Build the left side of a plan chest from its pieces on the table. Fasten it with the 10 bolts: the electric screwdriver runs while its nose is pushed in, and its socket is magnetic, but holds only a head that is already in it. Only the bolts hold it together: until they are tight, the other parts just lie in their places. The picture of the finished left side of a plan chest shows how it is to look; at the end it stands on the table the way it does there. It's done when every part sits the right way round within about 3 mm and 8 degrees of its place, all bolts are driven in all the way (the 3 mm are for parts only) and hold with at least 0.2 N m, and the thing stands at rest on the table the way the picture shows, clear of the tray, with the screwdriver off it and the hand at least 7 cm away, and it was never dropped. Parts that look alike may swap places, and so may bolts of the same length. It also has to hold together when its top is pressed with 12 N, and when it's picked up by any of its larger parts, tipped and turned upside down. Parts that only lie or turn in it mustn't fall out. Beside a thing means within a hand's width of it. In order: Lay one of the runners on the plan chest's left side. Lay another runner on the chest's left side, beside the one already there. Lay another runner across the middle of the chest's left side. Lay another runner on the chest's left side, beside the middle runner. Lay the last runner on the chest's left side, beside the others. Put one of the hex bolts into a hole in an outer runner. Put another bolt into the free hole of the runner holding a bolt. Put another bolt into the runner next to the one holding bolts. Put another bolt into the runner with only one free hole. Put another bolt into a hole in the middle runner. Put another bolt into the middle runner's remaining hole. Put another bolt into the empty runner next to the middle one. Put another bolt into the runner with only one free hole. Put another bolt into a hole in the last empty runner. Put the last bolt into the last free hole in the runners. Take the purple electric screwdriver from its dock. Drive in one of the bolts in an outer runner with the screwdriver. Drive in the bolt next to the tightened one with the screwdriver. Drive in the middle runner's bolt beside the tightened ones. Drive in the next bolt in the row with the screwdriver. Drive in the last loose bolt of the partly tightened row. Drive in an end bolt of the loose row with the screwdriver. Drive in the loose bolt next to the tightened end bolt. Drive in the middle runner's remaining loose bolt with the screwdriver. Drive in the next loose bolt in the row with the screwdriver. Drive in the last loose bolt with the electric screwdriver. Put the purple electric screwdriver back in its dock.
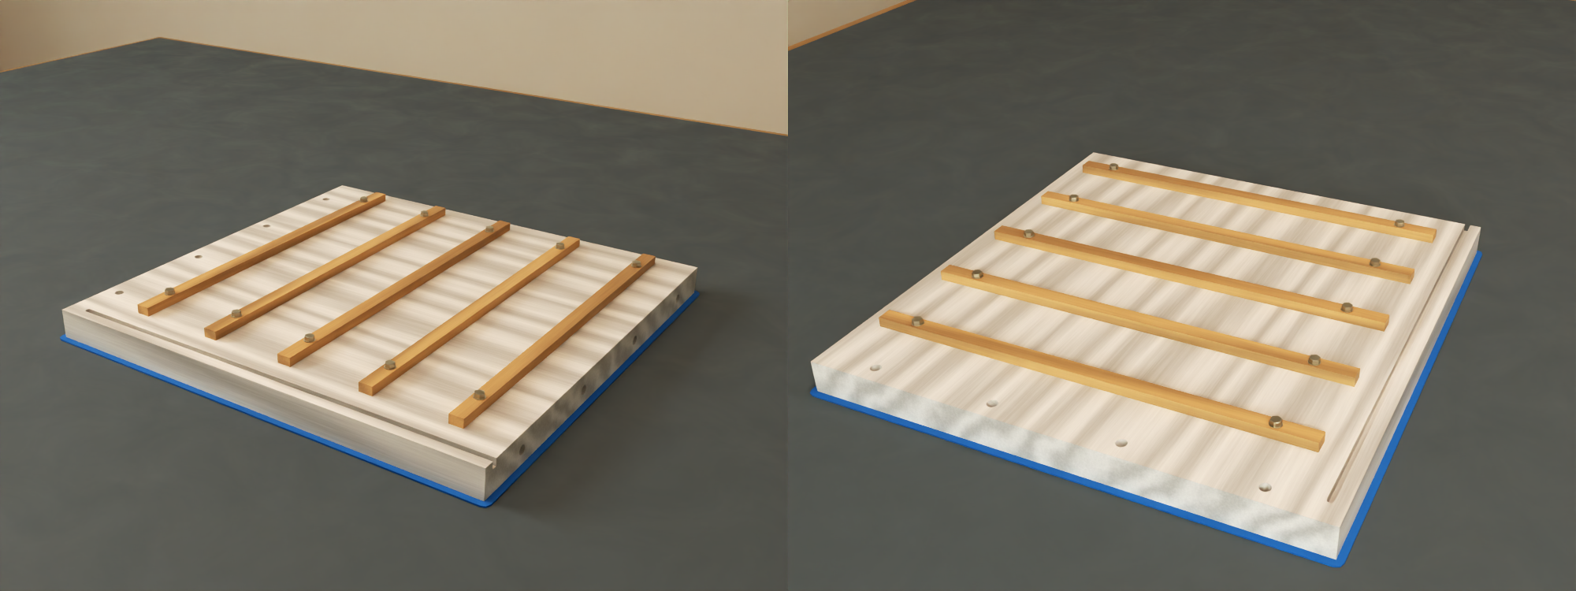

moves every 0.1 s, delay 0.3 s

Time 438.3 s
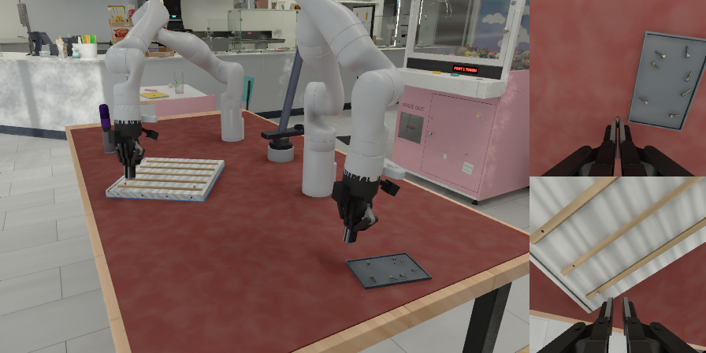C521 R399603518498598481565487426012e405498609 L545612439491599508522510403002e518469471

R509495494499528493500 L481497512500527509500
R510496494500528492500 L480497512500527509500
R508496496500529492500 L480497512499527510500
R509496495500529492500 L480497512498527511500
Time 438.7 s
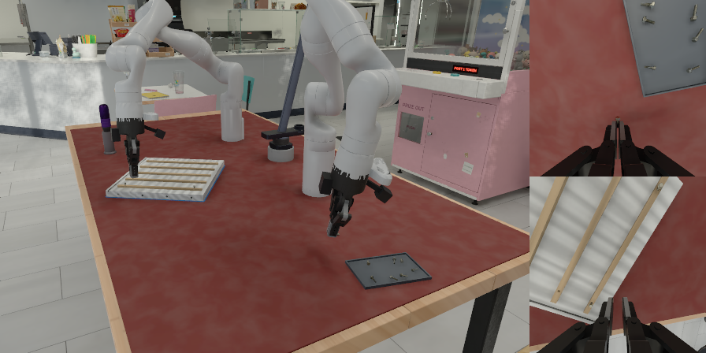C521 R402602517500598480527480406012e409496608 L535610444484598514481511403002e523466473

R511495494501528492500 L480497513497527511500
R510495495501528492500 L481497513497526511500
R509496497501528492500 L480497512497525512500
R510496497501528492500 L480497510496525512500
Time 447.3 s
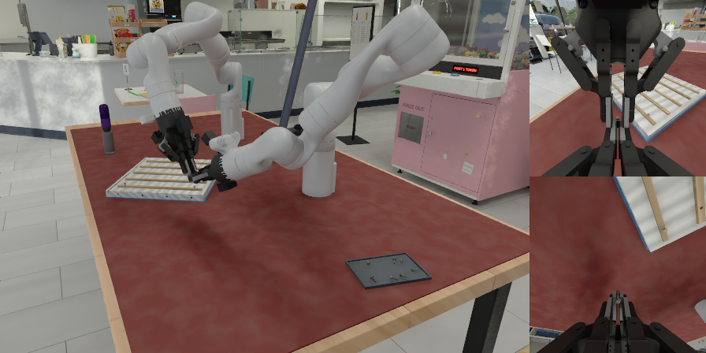C521 R454589495536590475563496577012e451500587 L452597496426541554561504579002e567509439

hold
R500501500
hold
hold
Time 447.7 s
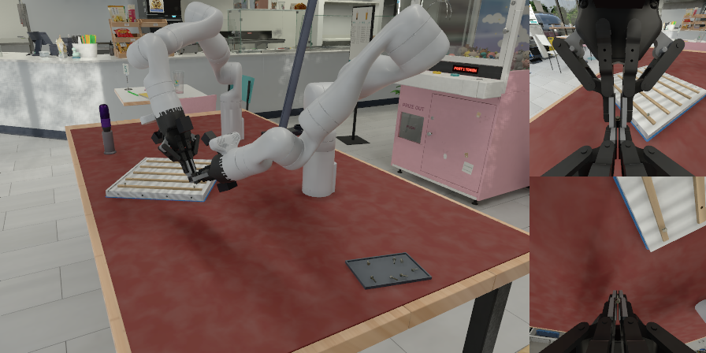C521 R454589495536590475563496577006e451500587 L452597496427541554561504579002e567509439

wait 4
Re486499503
Re486499503
Re486499503
Re486499503
Re486499503
Re486499503
Re486499503
Re486499503
Re486499503
Re486499503
Re486499503
Re486499503 L500500500500500500514
Re486499503 L500500500500500500505
Re486499503
Re486499503
Re486498503
hold
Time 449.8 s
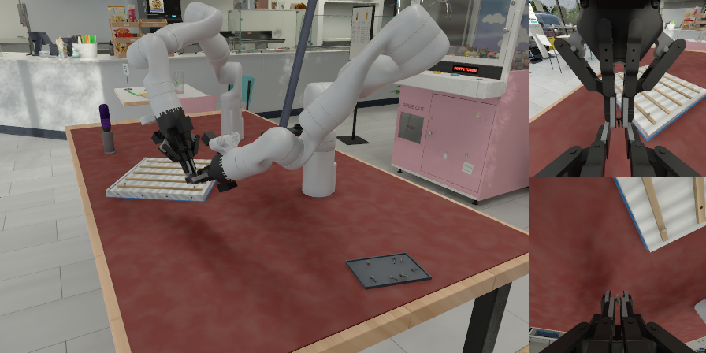C521 R454589495536590475563496577006e451500587 L452597497427541554561504579012e567509439

R499499501 L501499499
R497498503 L503498497
R495498510 L510499492500500500503
R494498519501500501500 L519500486
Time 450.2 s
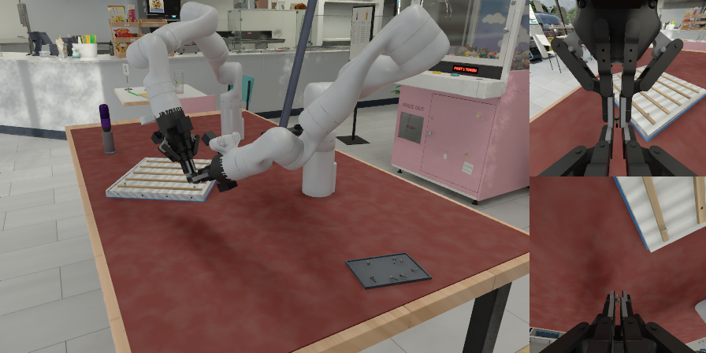C521 R454589495536590475563496577006e448499588 L452597496427541554561504579011e567509439

R497502529502500503500 L528501481499500497500
R500509538505500506500 L536503477498499493500
R502514544506500508500 L541504475497499489503
R502516545507500509500 L543505474496498486495
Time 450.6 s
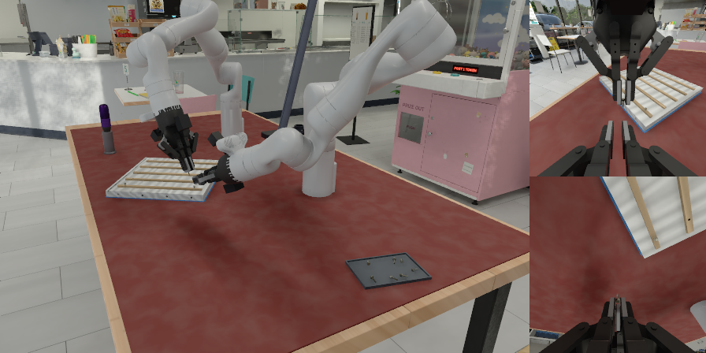C521 R452589501535590476563496577006e448495591 L458597492427541554561504579011e570507441

R502519545508500510500 L543505475496498484500e485453530
R503521543508500510500 L542505474495498482500
R503519536506500508500 L541505475495498482500
R500518528504500505500 L541506477494498482500
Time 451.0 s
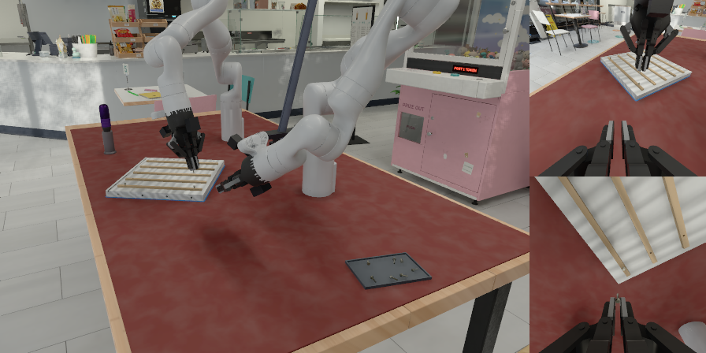C521 R453596519525595484564497577006e455484598 L475599482433555549558498581010e573492452

R500516518 L542507477494497482500
R501512508 L542506477494497483500
R501506501 L543506475494497483500
L543507475494496483500
